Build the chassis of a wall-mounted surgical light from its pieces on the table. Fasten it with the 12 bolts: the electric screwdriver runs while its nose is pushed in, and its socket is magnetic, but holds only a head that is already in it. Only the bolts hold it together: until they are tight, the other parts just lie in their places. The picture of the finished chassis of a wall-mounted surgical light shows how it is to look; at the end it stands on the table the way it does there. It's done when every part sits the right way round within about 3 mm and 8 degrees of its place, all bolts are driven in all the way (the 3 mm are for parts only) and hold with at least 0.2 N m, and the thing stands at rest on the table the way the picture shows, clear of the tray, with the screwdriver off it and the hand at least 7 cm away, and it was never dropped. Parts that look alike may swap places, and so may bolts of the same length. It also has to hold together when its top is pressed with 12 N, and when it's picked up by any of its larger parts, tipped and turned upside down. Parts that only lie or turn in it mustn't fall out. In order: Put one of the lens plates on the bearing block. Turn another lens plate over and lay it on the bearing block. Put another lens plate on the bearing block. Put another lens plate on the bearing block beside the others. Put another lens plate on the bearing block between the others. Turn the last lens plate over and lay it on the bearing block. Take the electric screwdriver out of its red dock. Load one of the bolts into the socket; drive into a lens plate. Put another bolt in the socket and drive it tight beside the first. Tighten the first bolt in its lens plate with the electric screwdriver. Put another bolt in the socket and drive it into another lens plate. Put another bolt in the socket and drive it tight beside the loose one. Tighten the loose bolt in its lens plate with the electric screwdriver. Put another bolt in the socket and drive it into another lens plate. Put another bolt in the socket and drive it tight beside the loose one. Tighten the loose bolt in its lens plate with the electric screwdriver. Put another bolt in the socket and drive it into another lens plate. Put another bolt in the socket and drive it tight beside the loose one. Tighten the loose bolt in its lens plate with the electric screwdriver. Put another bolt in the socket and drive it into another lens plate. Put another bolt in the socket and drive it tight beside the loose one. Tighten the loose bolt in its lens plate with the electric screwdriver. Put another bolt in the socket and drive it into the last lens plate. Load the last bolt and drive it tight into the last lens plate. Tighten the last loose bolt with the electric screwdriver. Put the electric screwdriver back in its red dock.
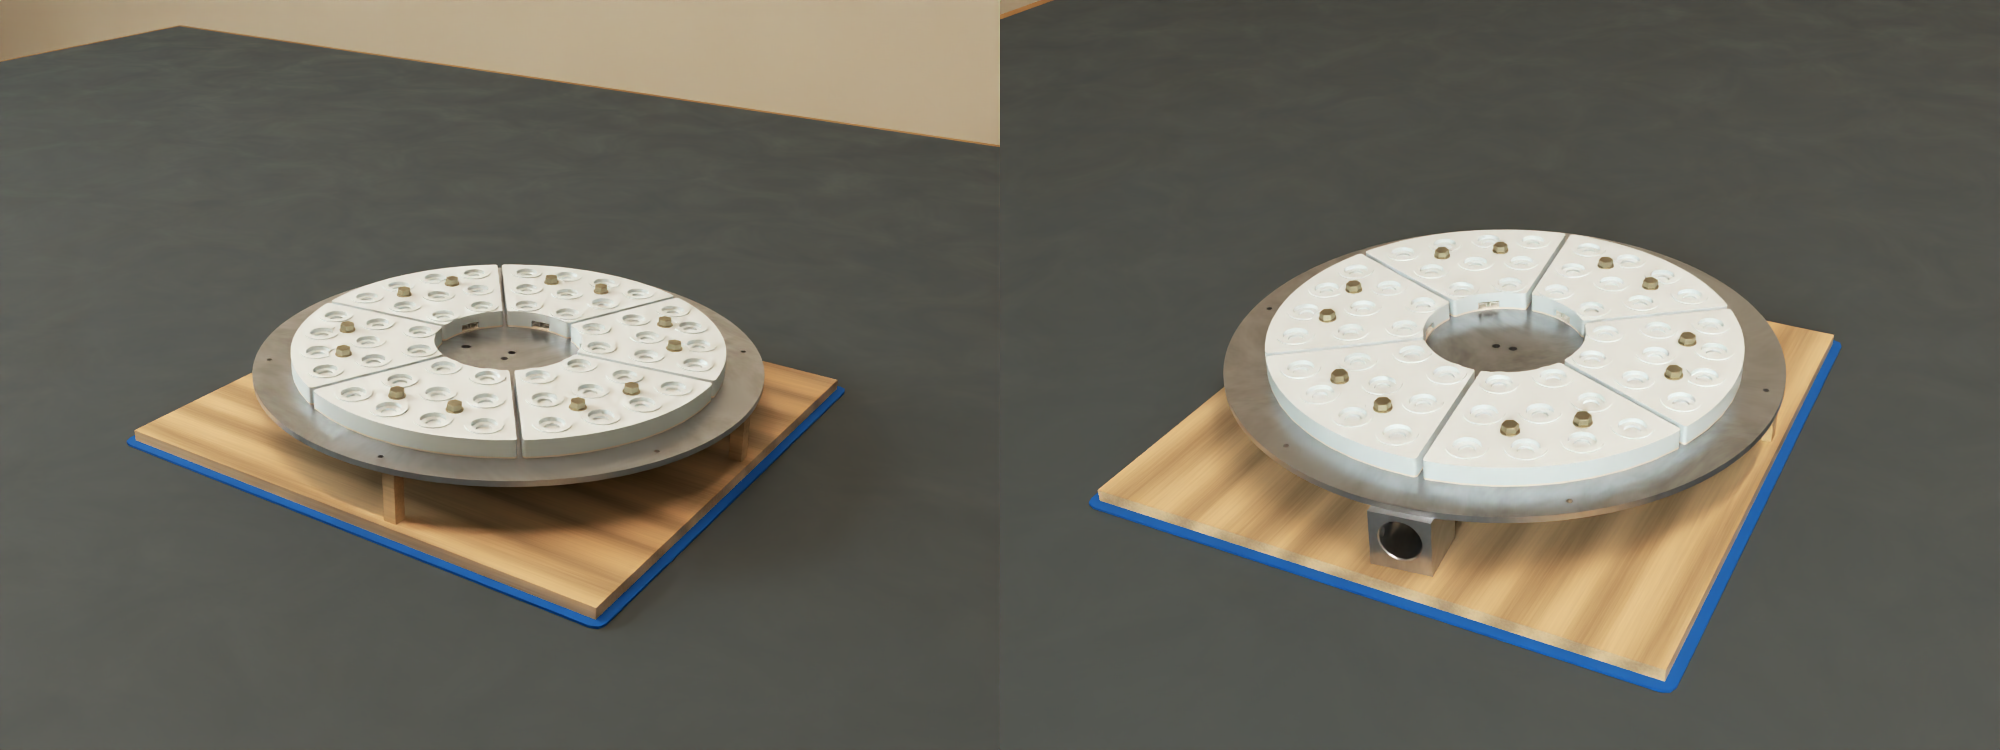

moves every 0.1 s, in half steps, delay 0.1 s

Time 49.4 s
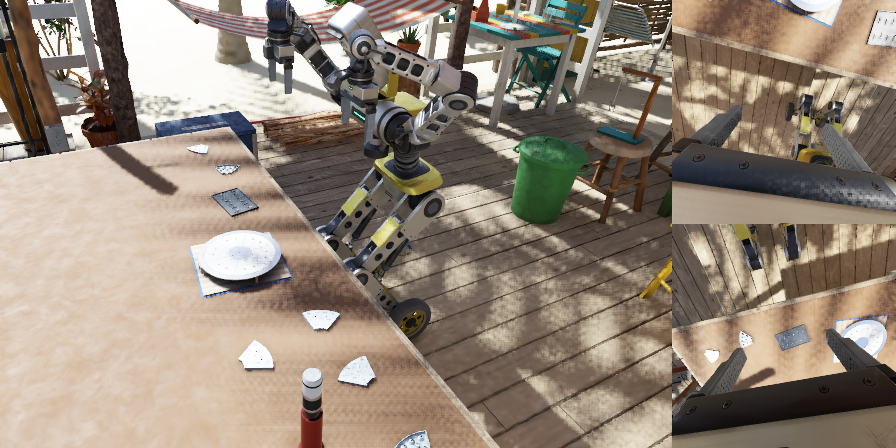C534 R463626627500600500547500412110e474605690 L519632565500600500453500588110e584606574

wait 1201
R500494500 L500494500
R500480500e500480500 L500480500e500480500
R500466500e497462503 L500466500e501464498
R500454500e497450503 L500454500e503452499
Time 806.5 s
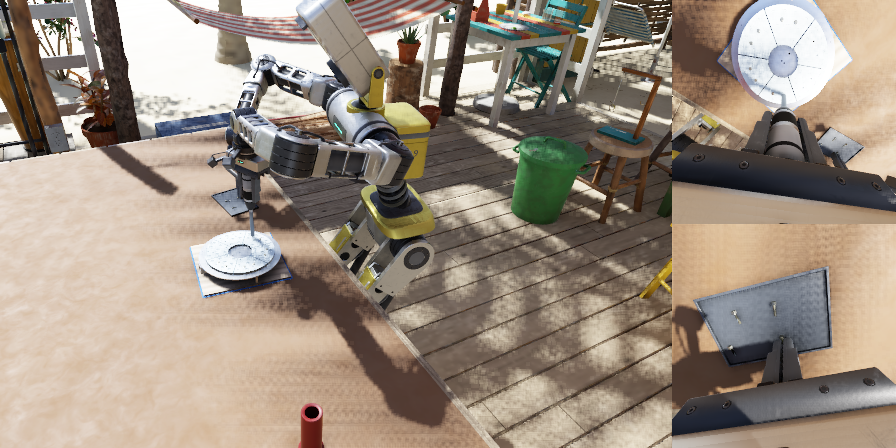C534 R430715613500600500439500580001e446629677 L450675546500600500418500558033e484611483

hold
hold
hold
hold
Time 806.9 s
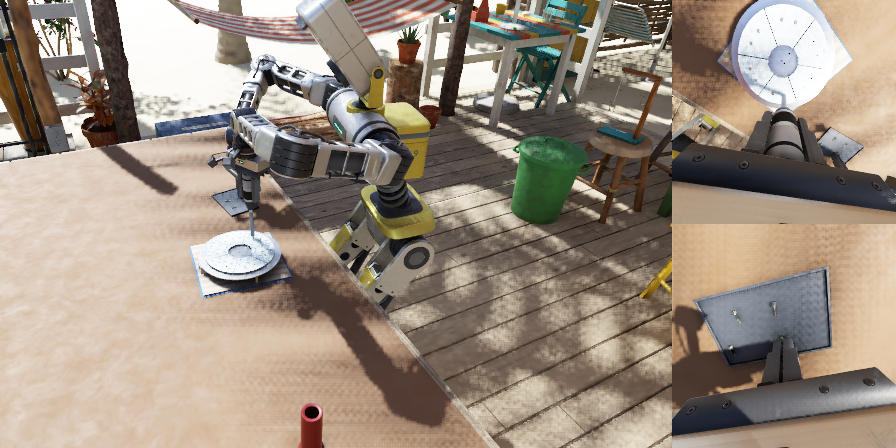C534 R430715613500600500439500580001e446629677 L450675546500600500418500558033e484611483

hold
hold
hold
hold
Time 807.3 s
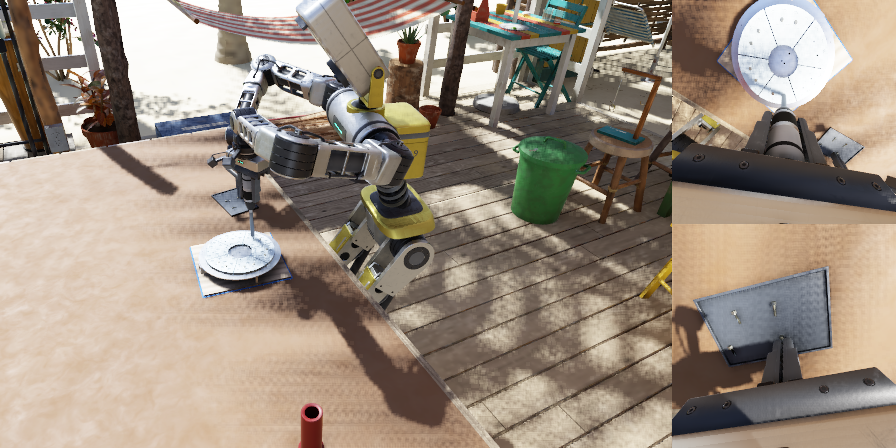C534 R430715613500600500439500580001e446629677 L450675546500600500418500558033e484611483

hold
L500506500
hold
hold
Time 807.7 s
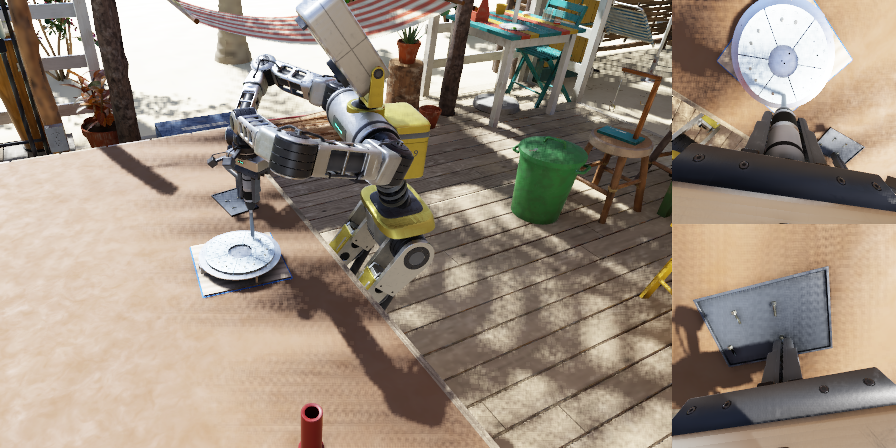C534 R430715613500600500439500580001e446629677 L450675546500600500418500558033e484611483

hold
hold
L500502500
L500500500
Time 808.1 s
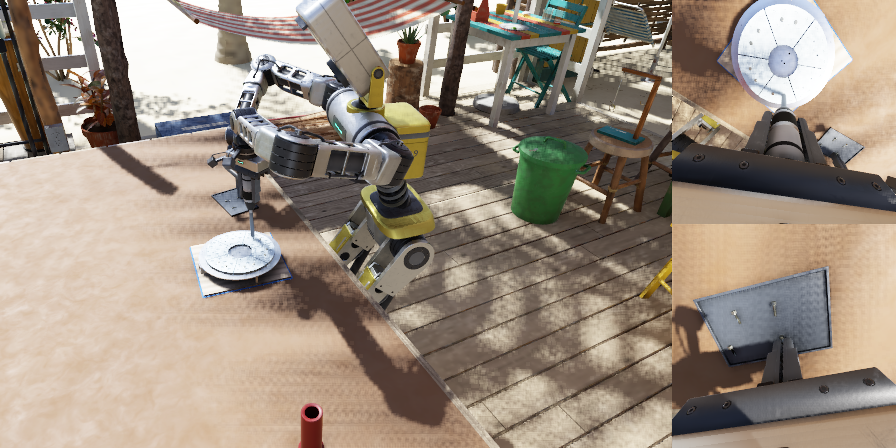C534 R430715613500600500439500580001e446629677 L450675546500600500418500558033e484611483

L500498500
L500498500
hold
L500496500
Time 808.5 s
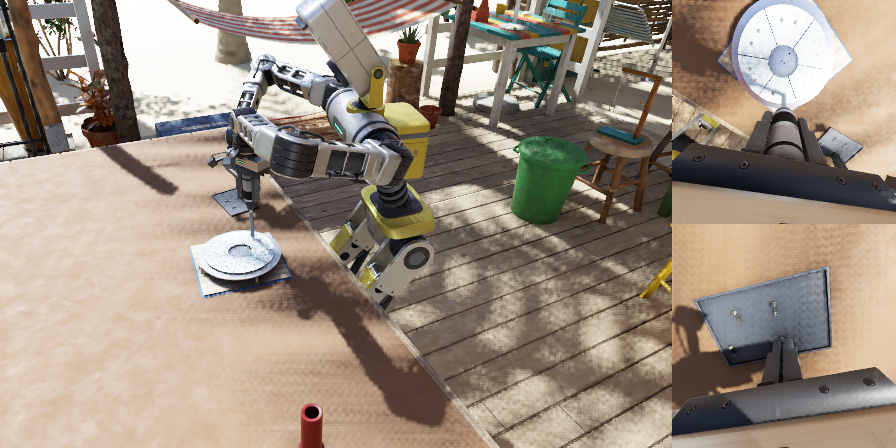C534 R430715613500600500439500580001e446629677 L450674546500600500418500558033e484611483

hold
hold
hold
hold
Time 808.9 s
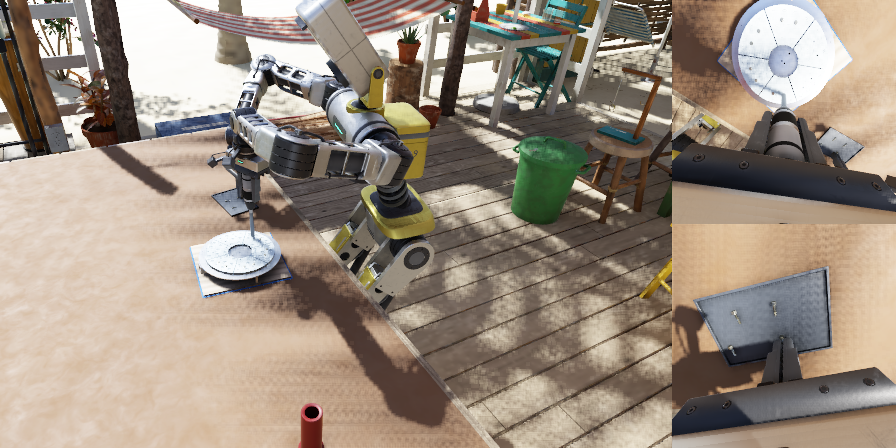C534 R430715613500600500439500580001e446629677 L450674546500600500418500558033e484611483

hold
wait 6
L500498500
R500498500 L500500500
R501494498498498499500 L500502500
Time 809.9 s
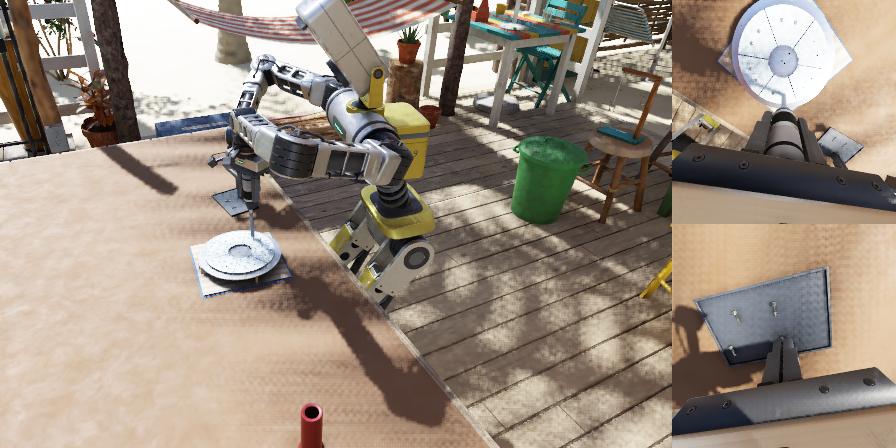C534 R430715613500600500439500580001e446629677 L450674546500600500418500558033e484611483

R500490494496496500500 L502504501
R501486487490490498500 L500508500
R502484479482482495500 L500510500
R505484470473476492500 L500510500
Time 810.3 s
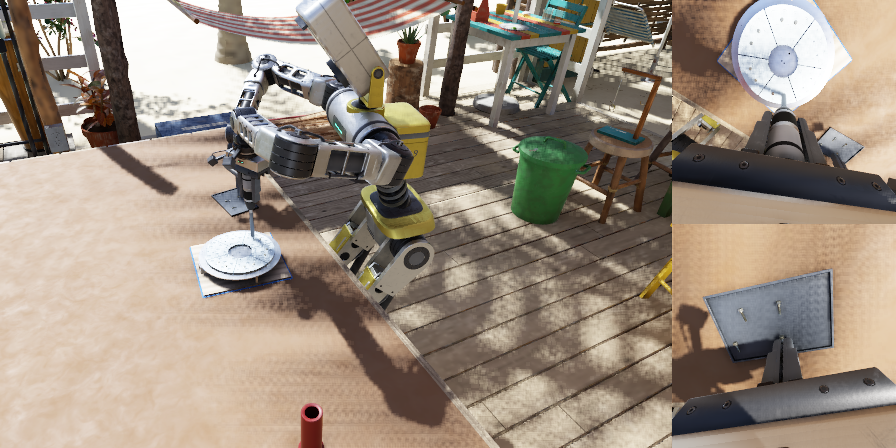C534 R431713611502600495435505576001e447629679 L450675546500600500418500558033e484611483

R507482460462468492500
R509480450455460493500
R512482442446456494500
R511482438439454498500
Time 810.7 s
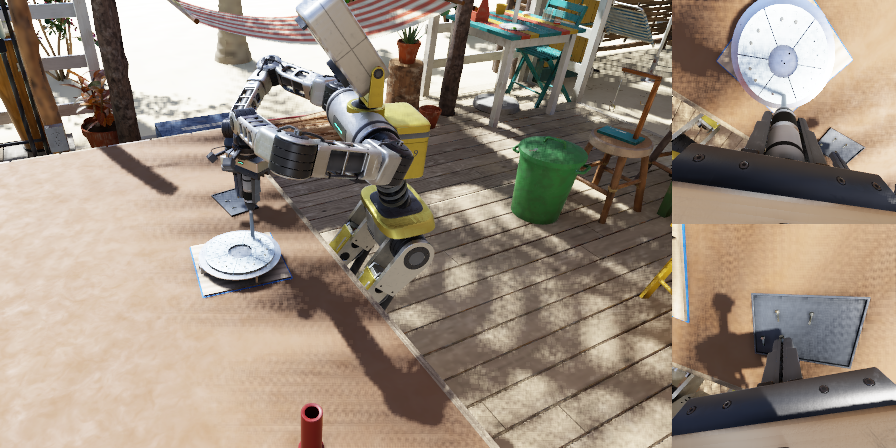C534 R433709602512594468419528551001e451633683 L450675546500600500418500557033e483611483

R510480440435454503500 L500508500
R510478440433456506500
R511478438431460512500
R513476439430464516500
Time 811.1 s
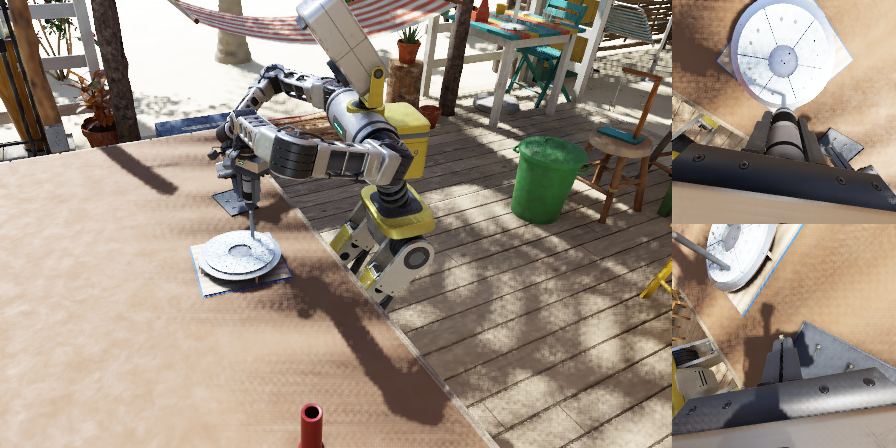C534 R435704588528569433408540503001e452643684 L450675546500600500418500558033e483611483

R512476440431470518500
R512476442433476519500 L500508500
R513478445440480517500
R513482449451486515500
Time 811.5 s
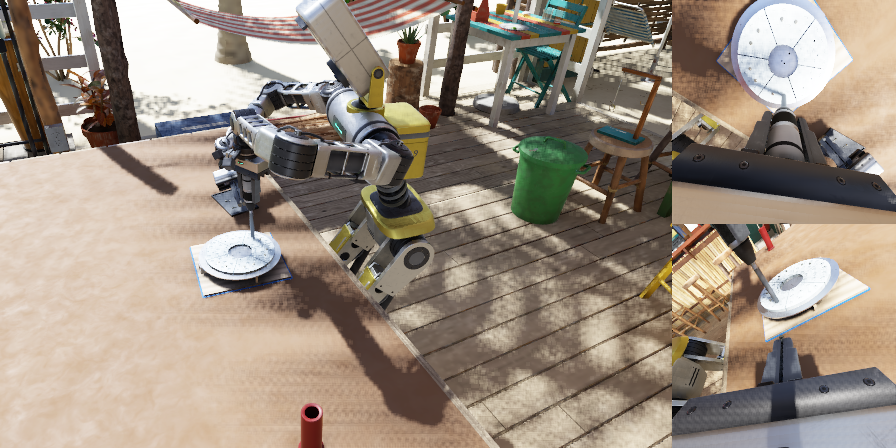C534 R438699575537534414407519467001e452658680 L450675546500600500418500558033e483611483

R514488454463492513500e495542468 L500508500
R513492460473494509500
R510494468483496504500
R509498476492498503500
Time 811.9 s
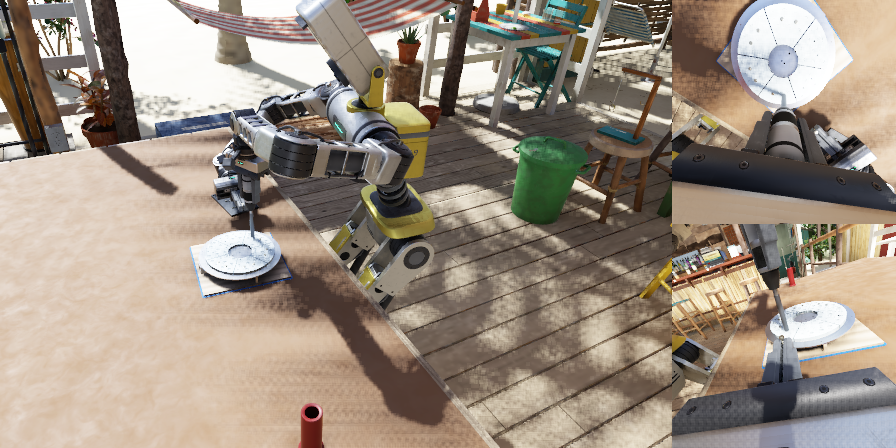C534 R441696565541514410409502458001e451665674 L450675546500600500418500558033e483611483

R506500483
R504500489
L500508500
hold
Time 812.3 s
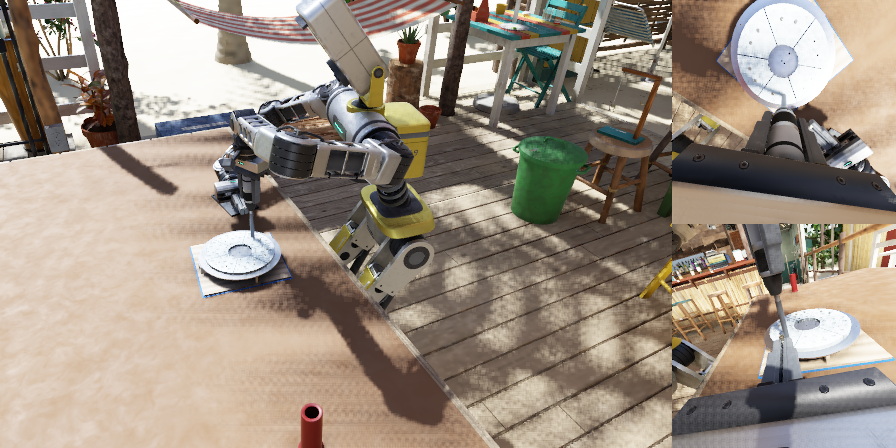C534 R442696562542513410409500458001e451666672 L450675546500600500418500558033e483611483

hold
hold
hold
hold
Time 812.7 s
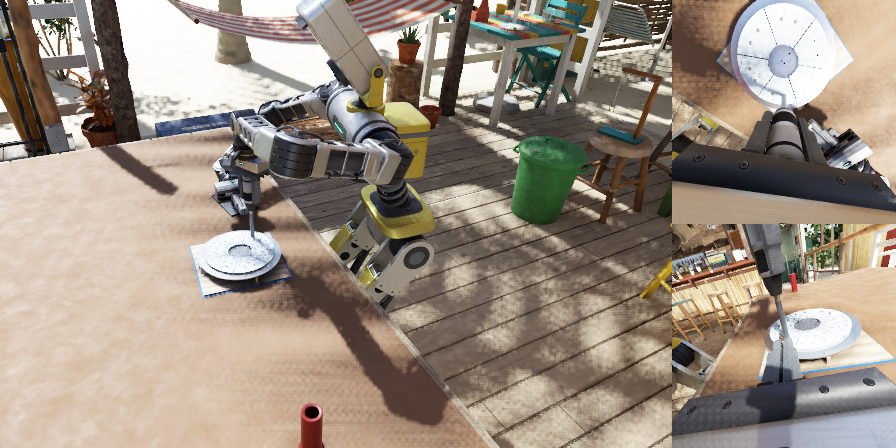C534 R442696562542513410409500458001e451666672 L450676546501600500418500558033e483611483

hold
hold
hold
hold
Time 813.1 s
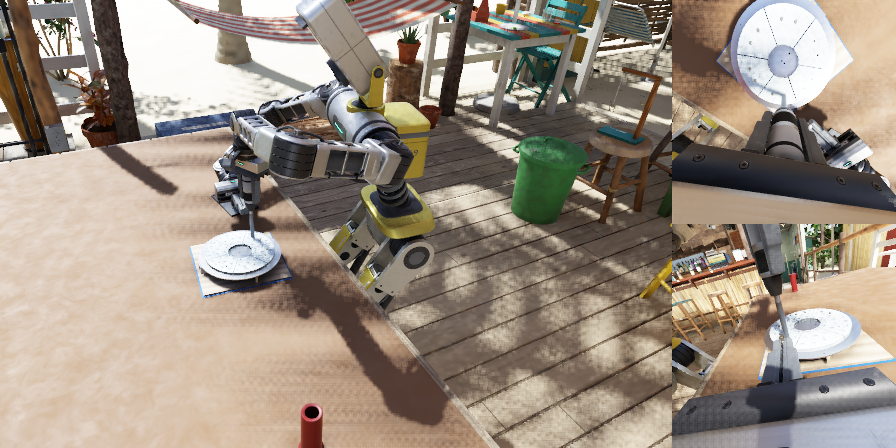C534 R442696562542513410409500458001e451666672 L450676546500600500418500557033e483611483

hold
hold
hold
hold
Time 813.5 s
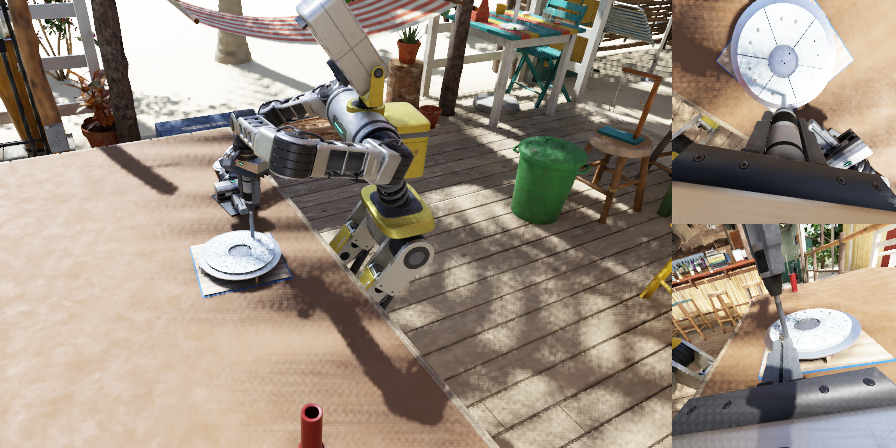C534 R442696562542513410409500458001e451666672 L450676546500600500418500557033e483611483

hold
hold
L501502498
L501500498
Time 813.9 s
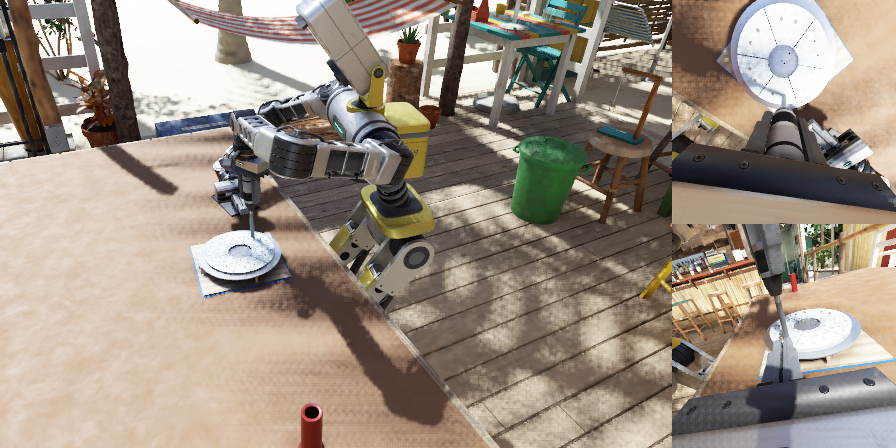C534 R442696562542513410409500458001e451666672 L450676546500600500418500557033e483611483

L500500500
L500500500
hold
hold
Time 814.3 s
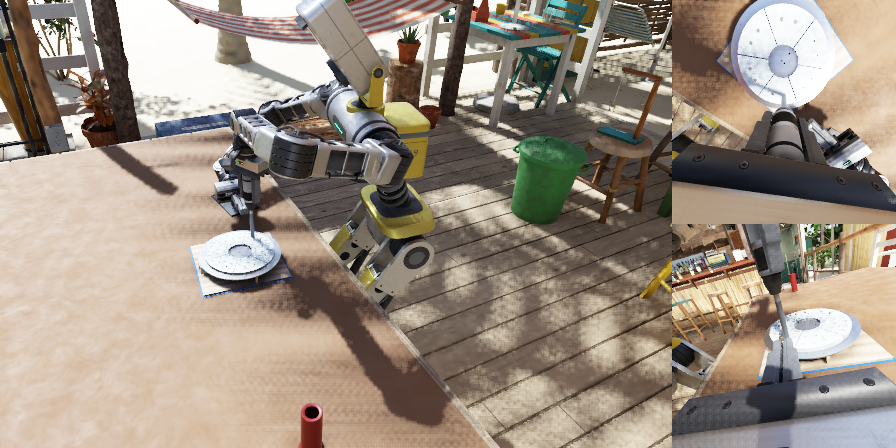C534 R442696562542513410409500458001e451666672 L450675546500600500418500558033e483611483

hold
hold
hold
hold
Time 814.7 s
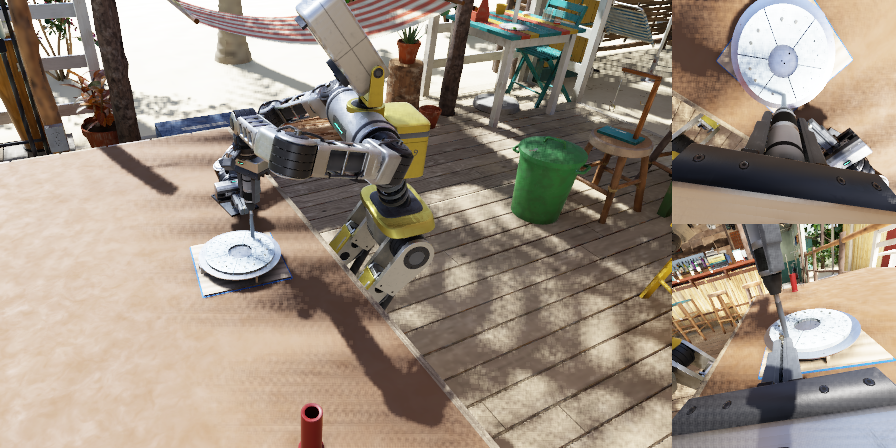C534 R442696562542513410409500458001e451666672 L450675546500600500418500558033e483611482

hold
hold
hold
hold
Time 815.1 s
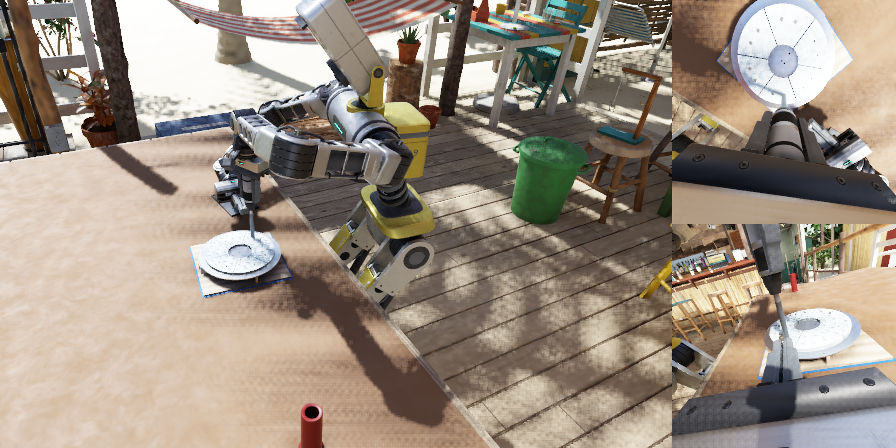C534 R442696562542513410409500458001e451666672 L450675546500600500418500558033e483611482

hold
hold
hold
hold
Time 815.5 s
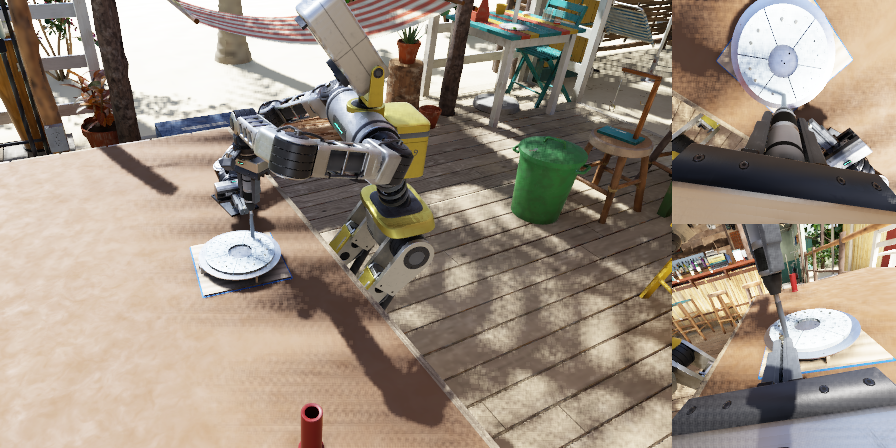C534 R442696562542513410409500458001e451666672 L450675546500600500418500558033e483611482

hold
hold
hold
hold
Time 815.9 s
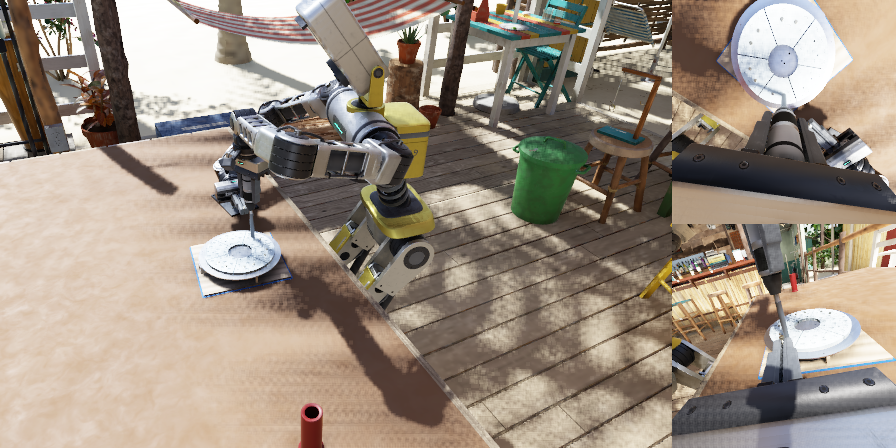C534 R442696562542513410409500458001e451666672 L450675546500600500418500558033e483611482

hold
hold
hold
hold
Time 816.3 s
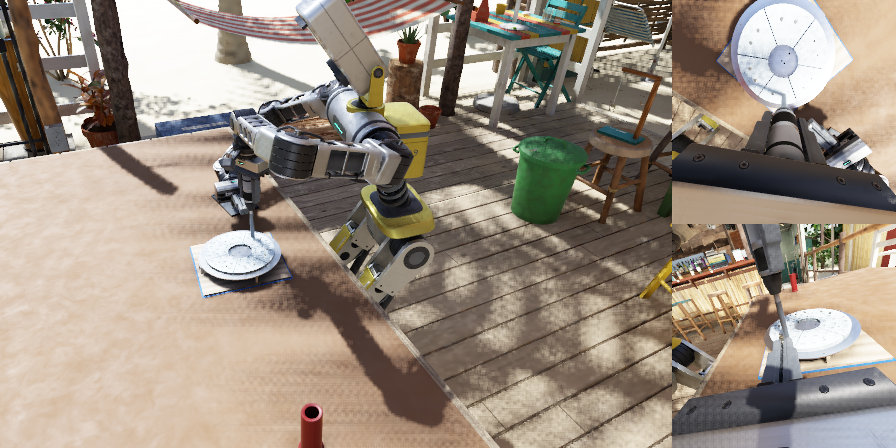C534 R442696562542513410409500458001e451666672 L450675546500600500418500558033e483611482

hold
hold
hold
hold
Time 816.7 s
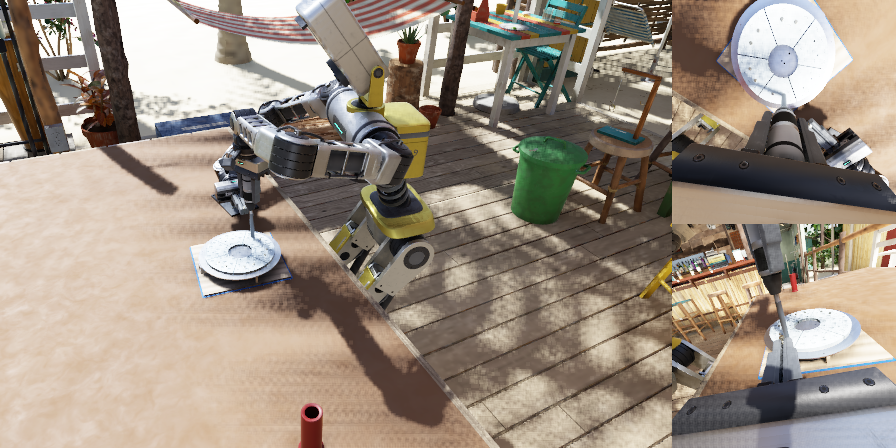C534 R442696562542513410409500458001e451666672 L450675546500600500418500558033e483611482

hold
hold
hold
hold
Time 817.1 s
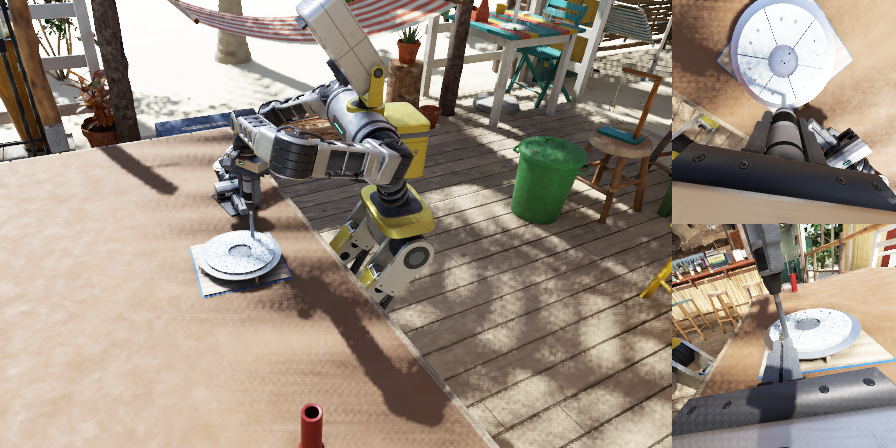C534 R442696562542513410409500458001e451666672 L450675546500600500418500558033e483611482

hold
hold
hold
hold
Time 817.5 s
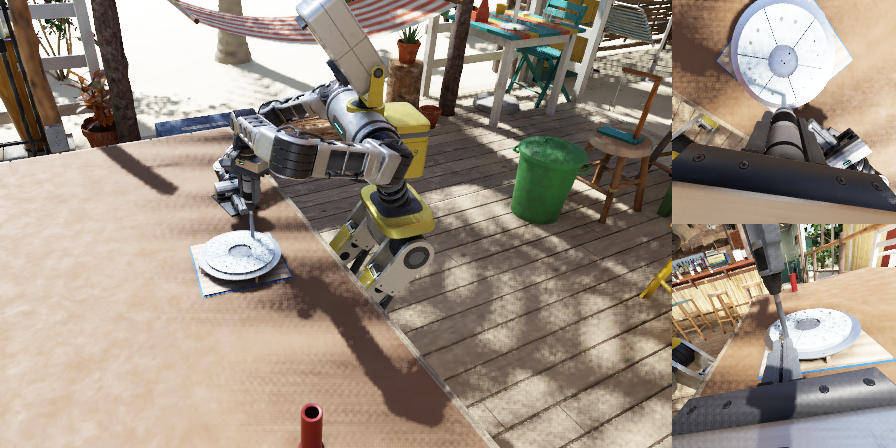C534 R442696562542513410409500458001e451666672 L450675546500600500418500558033e483611482

hold
hold
hold
hold
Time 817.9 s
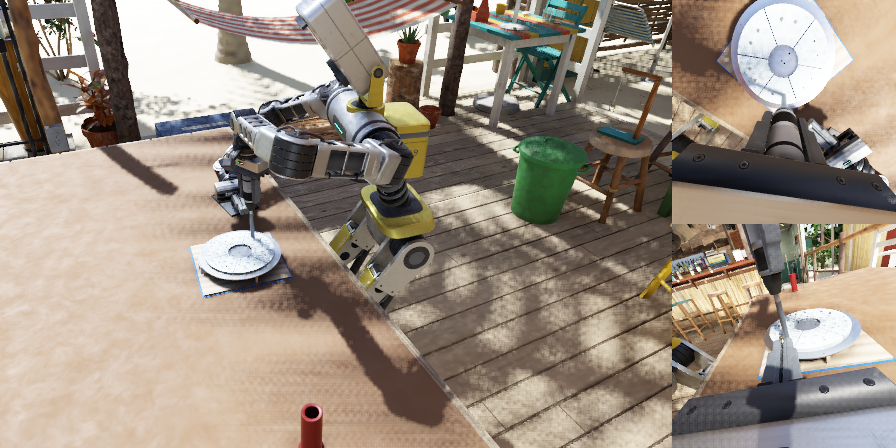C534 R442696562542513410409500458001e451666672 L450675546500600500418500558033e483611482

hold
hold
hold
hold
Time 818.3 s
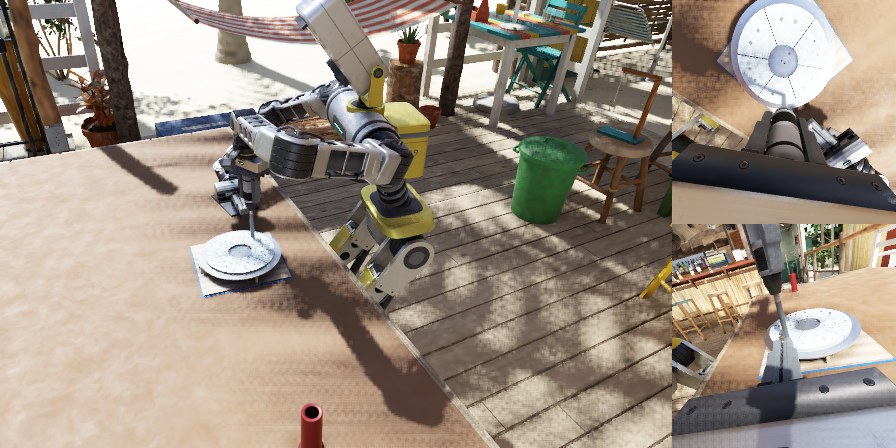C534 R442696562542513410409500458001e451666672 L450675546500600500418500558033e483611482

hold
hold
L500498500
L500494500
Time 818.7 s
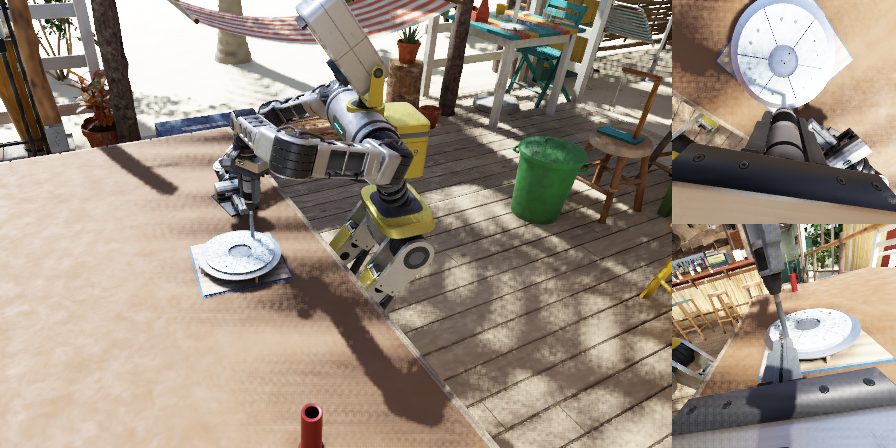C534 R442696562542513410409500458001e451666672 L450675546500600500418500558033e483611482

L502490501
L505484498
L511480494
L517488489
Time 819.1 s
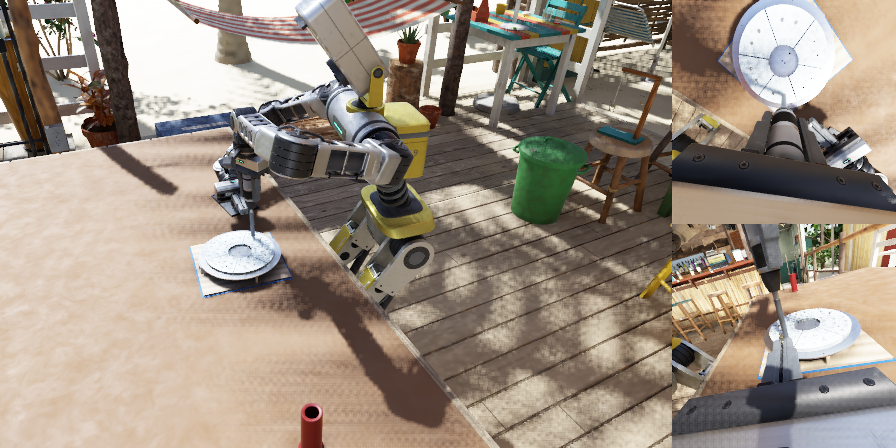C534 R442696562542513410409500458001e451666672 L450673545500600500418500558033e485610482

L522496487
L520500488
L514500491
L507502494
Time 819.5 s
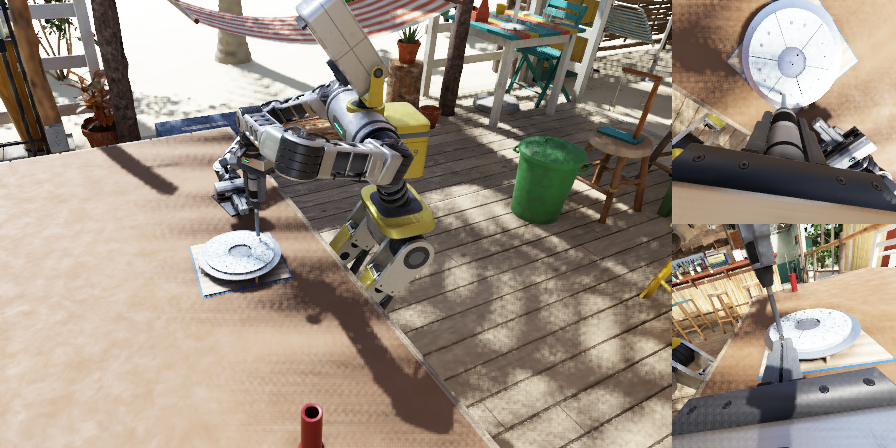C534 R442696562542513410409500458001e451666672 L455672543500600500418500558033e488610479

L503504497
L502504501
L500504500
hold
